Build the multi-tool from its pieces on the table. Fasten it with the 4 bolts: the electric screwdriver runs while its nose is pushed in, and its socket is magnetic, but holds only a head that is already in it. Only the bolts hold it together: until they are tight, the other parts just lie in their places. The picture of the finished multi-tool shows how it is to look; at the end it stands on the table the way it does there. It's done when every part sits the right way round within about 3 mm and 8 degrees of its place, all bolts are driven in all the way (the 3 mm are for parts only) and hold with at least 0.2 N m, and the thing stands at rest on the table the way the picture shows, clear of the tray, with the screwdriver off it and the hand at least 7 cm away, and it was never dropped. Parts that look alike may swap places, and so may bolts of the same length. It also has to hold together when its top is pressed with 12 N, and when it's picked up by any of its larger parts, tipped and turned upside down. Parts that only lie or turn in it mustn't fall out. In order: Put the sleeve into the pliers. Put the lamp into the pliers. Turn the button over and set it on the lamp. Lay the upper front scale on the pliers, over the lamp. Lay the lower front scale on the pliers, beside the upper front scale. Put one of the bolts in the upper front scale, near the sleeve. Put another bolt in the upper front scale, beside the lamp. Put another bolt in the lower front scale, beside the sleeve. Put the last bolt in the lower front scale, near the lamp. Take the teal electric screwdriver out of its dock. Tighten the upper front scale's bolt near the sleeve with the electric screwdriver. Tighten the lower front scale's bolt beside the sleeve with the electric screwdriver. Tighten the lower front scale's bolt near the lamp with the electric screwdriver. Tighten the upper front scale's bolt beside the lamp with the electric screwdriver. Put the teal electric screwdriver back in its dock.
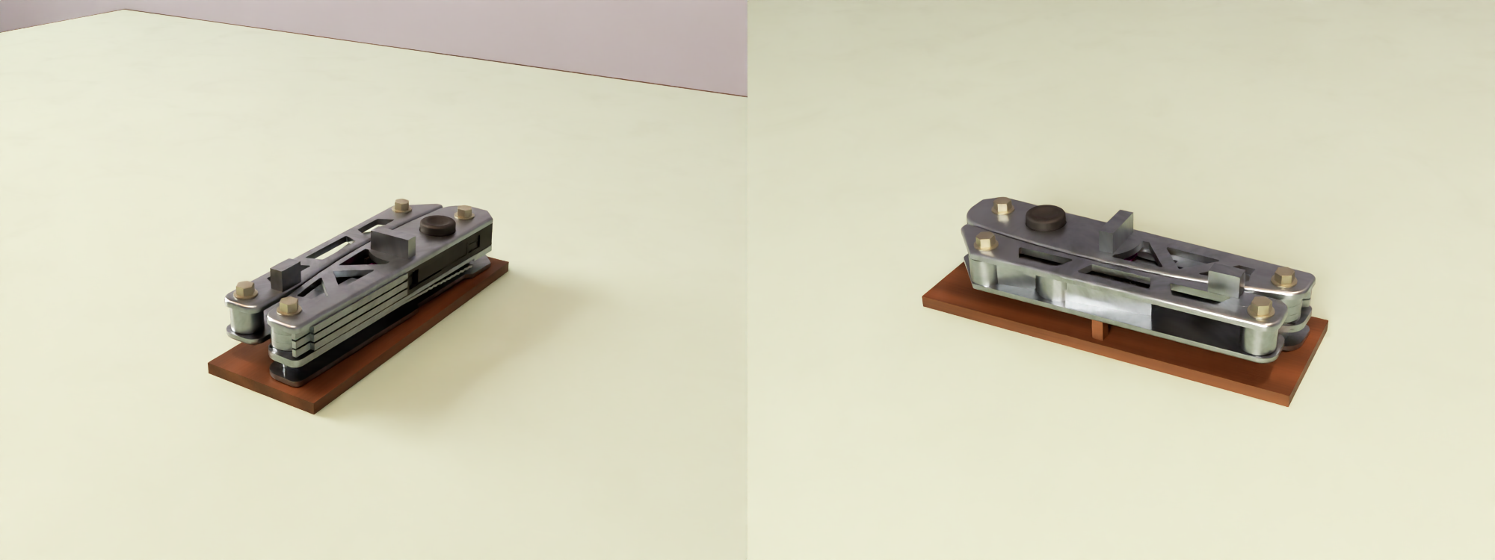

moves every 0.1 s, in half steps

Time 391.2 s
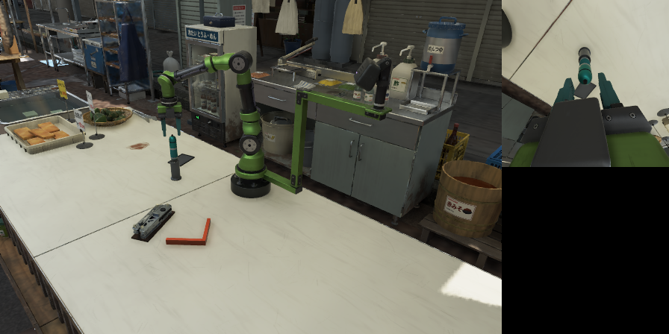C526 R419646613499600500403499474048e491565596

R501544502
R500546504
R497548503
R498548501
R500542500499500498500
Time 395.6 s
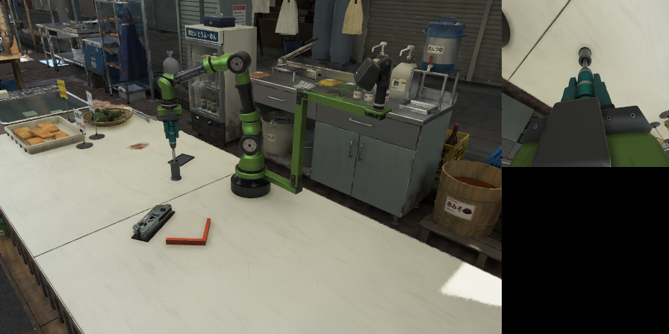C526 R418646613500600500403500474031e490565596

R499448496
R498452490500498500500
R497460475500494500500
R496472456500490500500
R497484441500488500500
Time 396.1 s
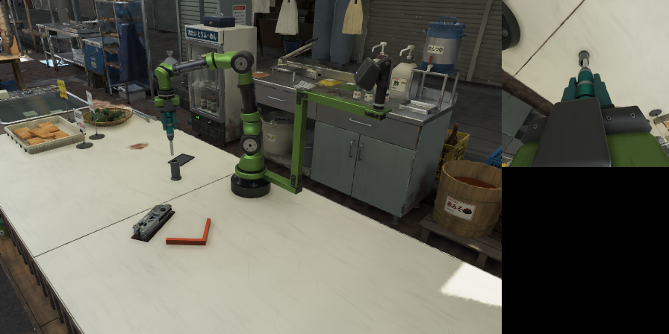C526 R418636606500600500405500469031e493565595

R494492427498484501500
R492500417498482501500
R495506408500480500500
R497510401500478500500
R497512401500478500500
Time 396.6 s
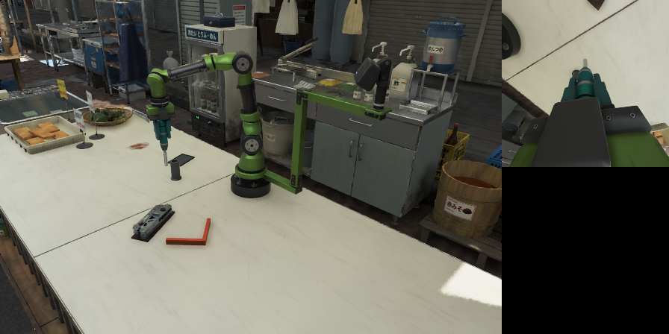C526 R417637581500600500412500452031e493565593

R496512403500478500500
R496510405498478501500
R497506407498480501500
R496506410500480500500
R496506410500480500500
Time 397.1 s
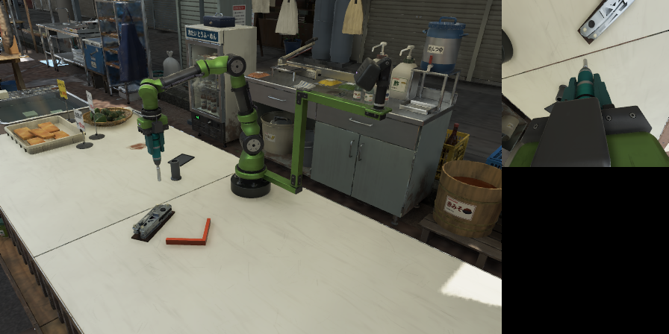C526 R416640555500600500424500435031e485567589

R498506404498480501500
R497506401498478501500
R494504404500478500500
R491504407501478502500
R491508409498480501500
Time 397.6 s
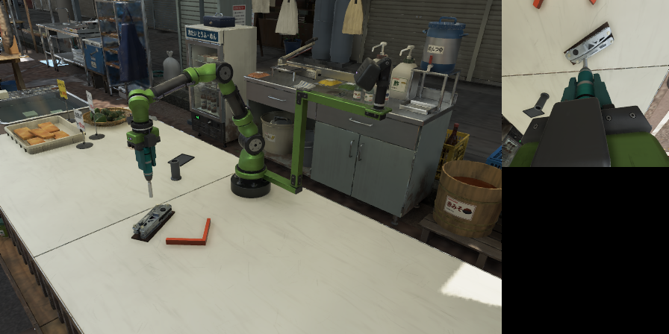C526 R415642528500600500439500421031e473571580

R492510411498480501500
R495512414498480501500
R496514422498482501500
R498518439500486500500
R500520455500490500500
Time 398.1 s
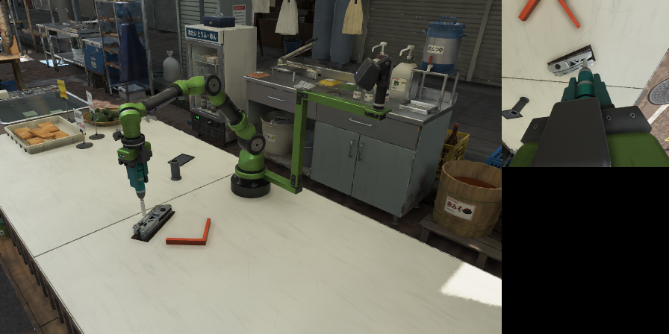C526 R414646507500600500453500412031e464580568

R501520474
R499518487498498501500
R499514496
R500508500
R500502500
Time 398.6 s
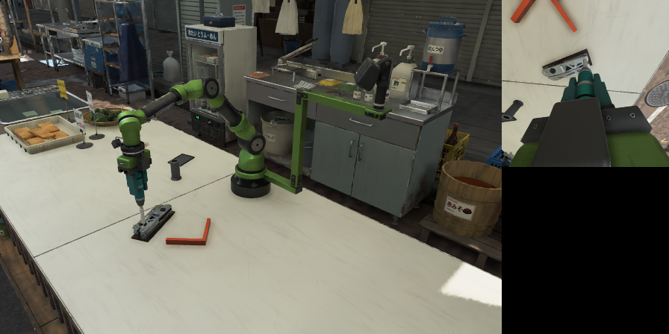C526 R414650505500600499454499411031e462582565

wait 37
R498500501
R495504504
R491510505
R491514505
R493514503
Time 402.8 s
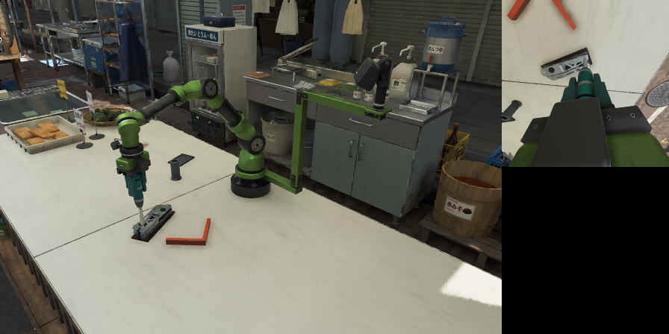C526 R412653506500600499454499411031e461583565

R496510501
R498508501
R500506500
R501506502
R500506500
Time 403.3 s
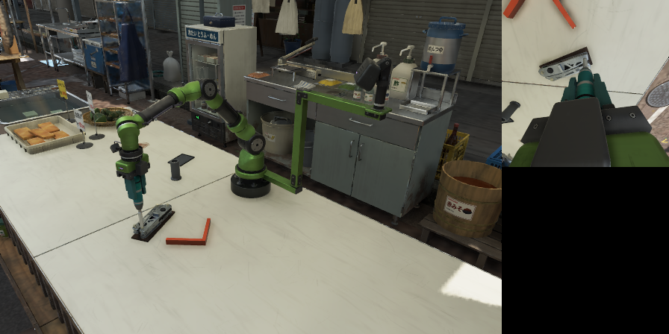C526 R412655506500600499454499411031e460583565

R500508500
R502510499
R502510499
R502510499
R502510499
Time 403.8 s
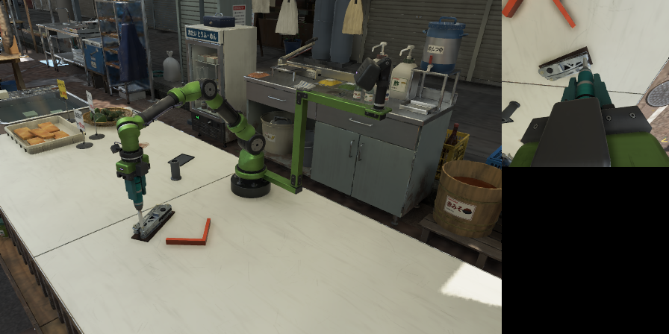C526 R412655506499600500454499411031e460583565

hold
hold
R500506500
R499500498
R499500498
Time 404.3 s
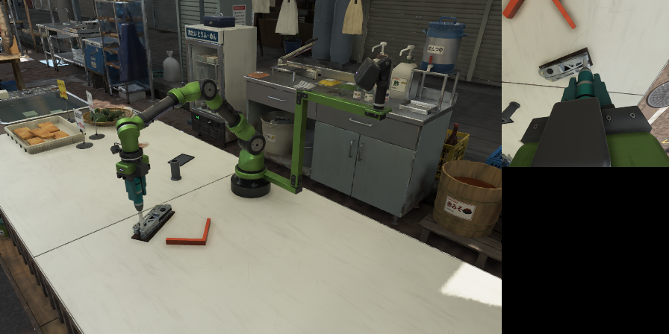C526 R412656506500600499454500411031e460583565

hold
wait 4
R501500497
hold
R502500499
R503502501
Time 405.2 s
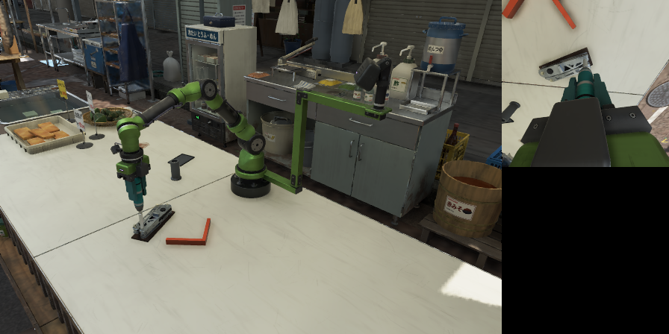C526 R412656506499600500454499411031e460583565

R501502502
R499502503500500500500
R498502501
R496502500
R497504497
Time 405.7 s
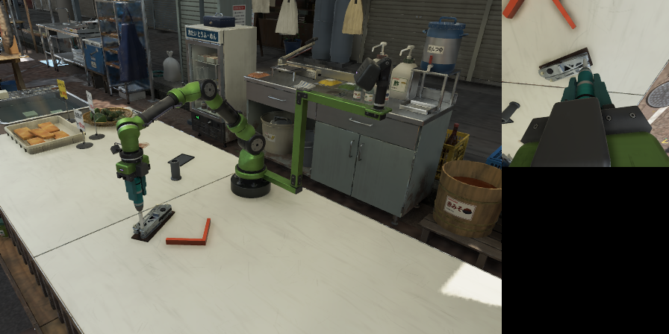C526 R412656506500600499454500411031e460583565

hold
R500502496
R501502497
R503504501
R503504503
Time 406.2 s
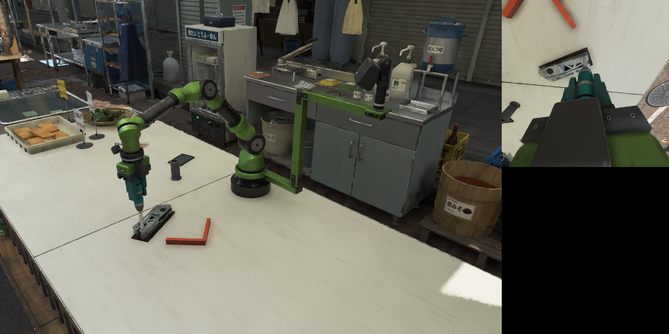C526 R412656506499600500454499411031e460583565

R501504502
R498504501
hold
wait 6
R500506500
R500510500
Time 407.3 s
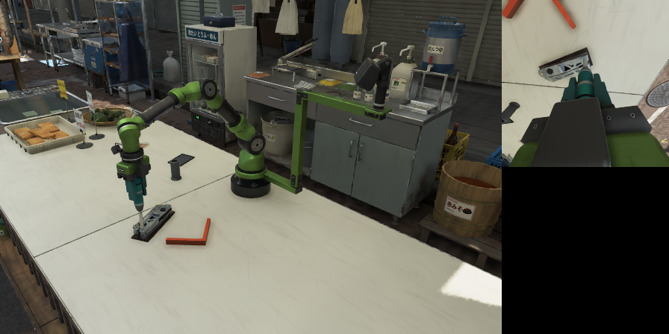C526 R412656506499600499454499411031e460583565

R500512500
R500512500
hold
hold
R500510500
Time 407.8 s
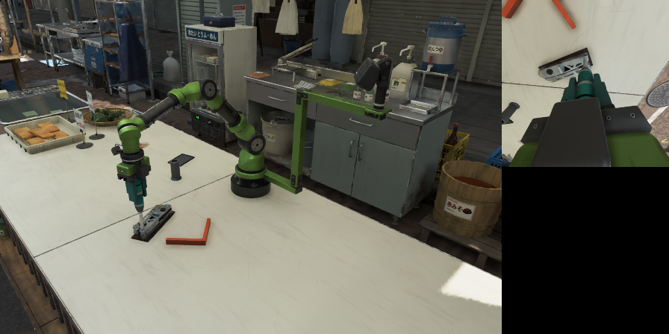C526 R412657506499600499454499411031e460583565

hold
R500510500
hold
R500510500
hold
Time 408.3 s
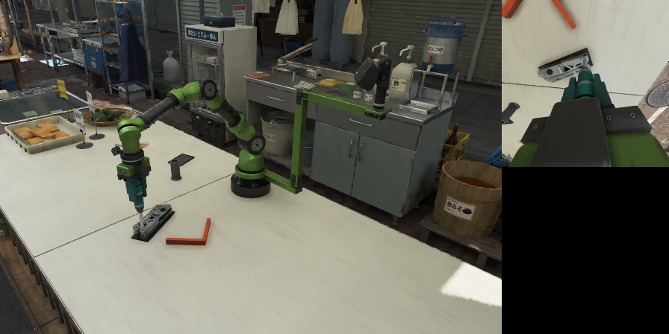C526 R412657506499600500454499411031e460583565

R500510500
R500510500
hold
hold
hold
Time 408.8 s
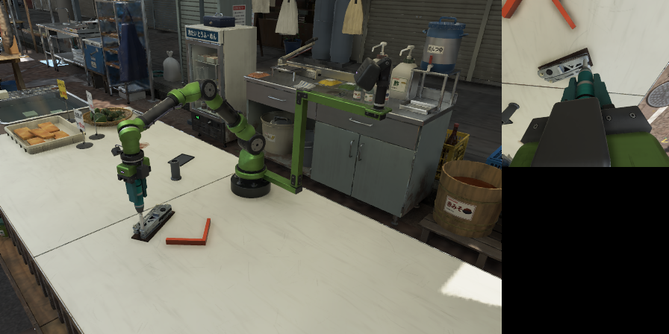C526 R412658506499600500454499411031e460583565

R499508498
hold
R500510500
hold
hold
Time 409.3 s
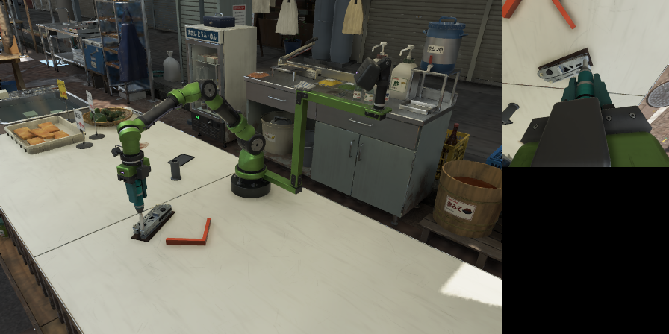C526 R412658506499600500454499411031e460584565

hold
R500510500
hold
R500510500
R498510501
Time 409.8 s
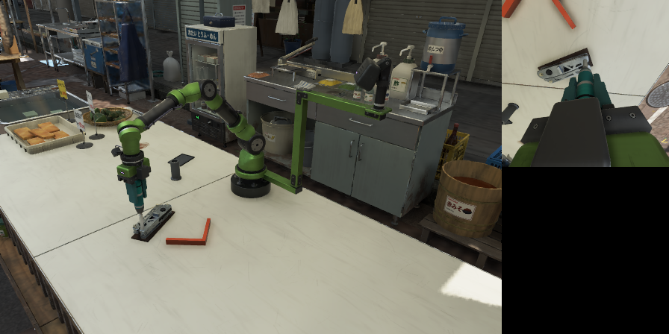C526 R412658506499600500455499411031e460584565

hold
hold
hold
R497510499
hold
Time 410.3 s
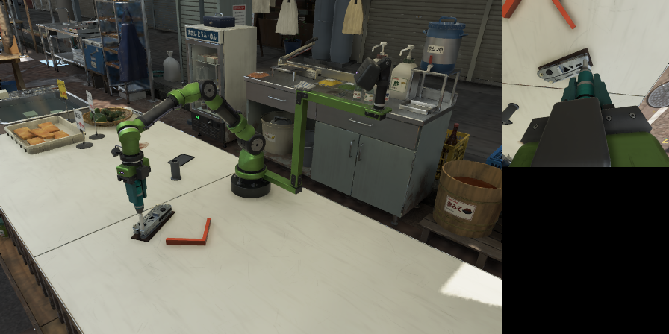C526 R412658506500600500454500411031e460584565

hold
hold
hold
hold
hold
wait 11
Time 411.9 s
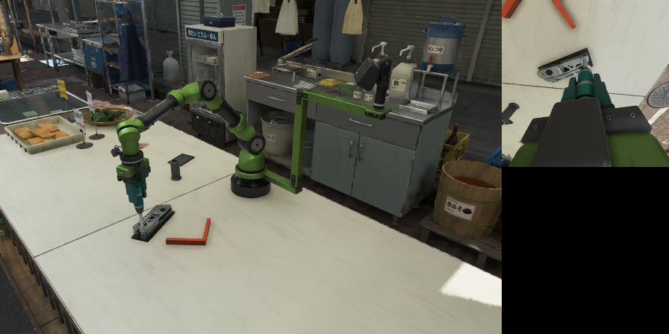C526 R412658506500600500454500411031e460584565

hold
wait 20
R498506501
R500500500
R500488500
R499476498
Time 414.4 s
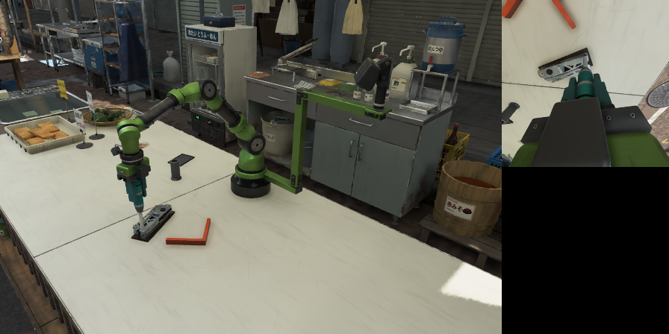C526 R412657506500600500454500411031e460584565

R494468500
R485466506
R479476508
R479486506
R484492504
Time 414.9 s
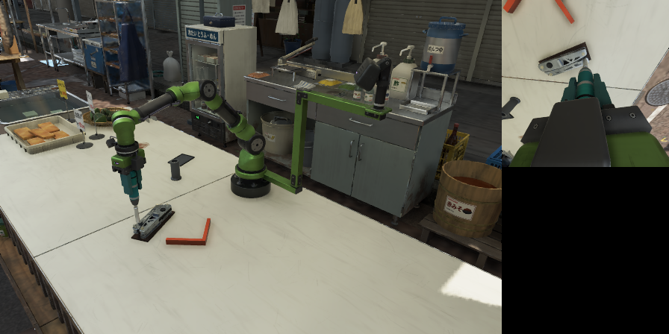C526 R408651507499600499454499411031e459584565

hold
hold
hold
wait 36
R496500500501500497500
R485504499504500494500
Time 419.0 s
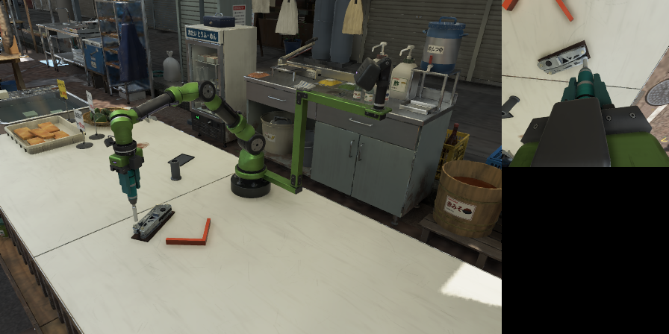C526 R407650507500600500454500411031e458585564

R479508501505500490500
R478512500502500489500
R483514500502500493500
R494512500
R500508500
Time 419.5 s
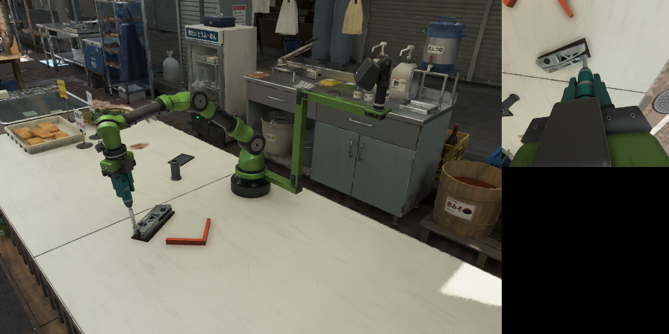C526 R402654507507600503455506411031e453592561

R502506499
R499506498
R500506500
R502506499
R502508499
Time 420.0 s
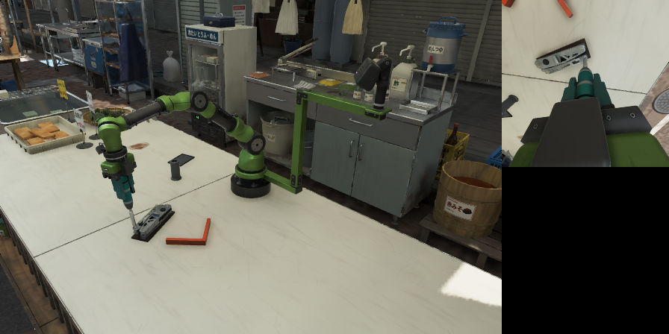C526 R403655507507600502455505411031e453592561

R501510502
R501510502
hold
hold
R504508500500500500500
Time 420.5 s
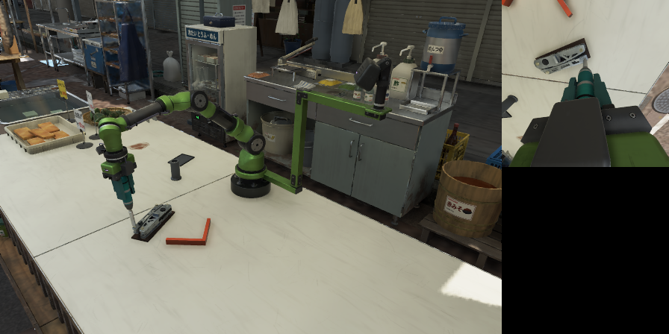C526 R402656507507600502455505411031e453592561

R508506503499500503500
R510504505498500505500
R511504507498500505500
R510504505500500504500
R510506505500500504500
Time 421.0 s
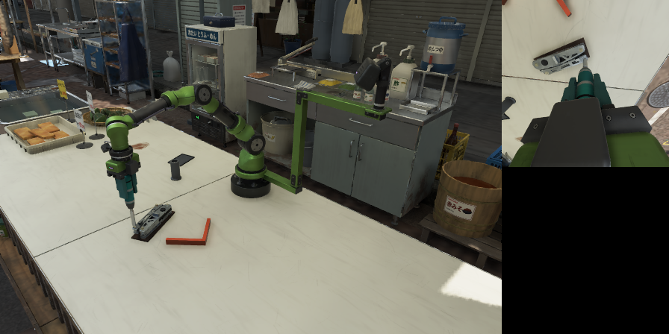C526 R404655508501600500454500411031e456587564

R510508503500500504500
R505506502
hold
R503506501
hold
R505506502
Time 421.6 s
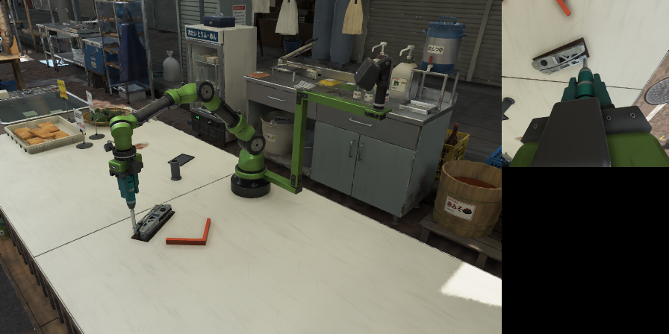C526 R405655508498600499455498411031e458585565

hold
R501506504
hold
R497502499
hold
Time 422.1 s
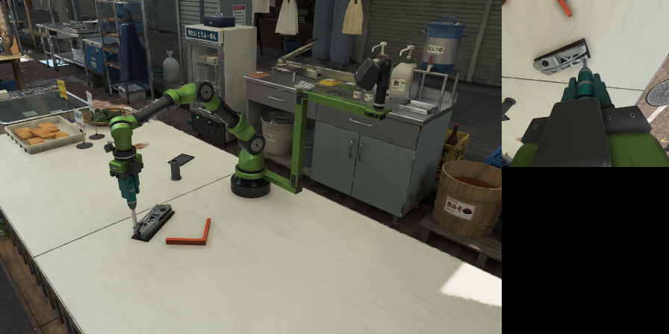C526 R406656508499600499454499411031e457585565

R497502497
R499502496
R500502496
R503502497
R504502499498500501500
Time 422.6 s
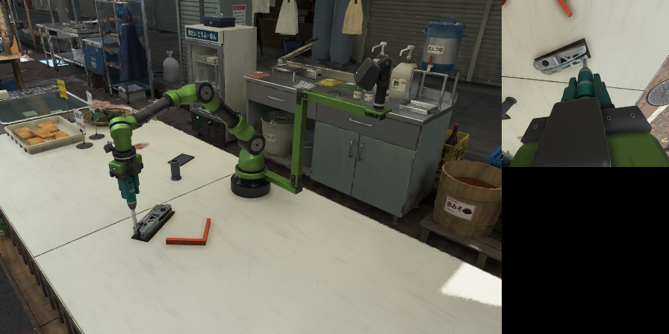C526 R406656508499600501454500411031e457586565

R503502501
R499502503
R497502503
R494502502
R496502500
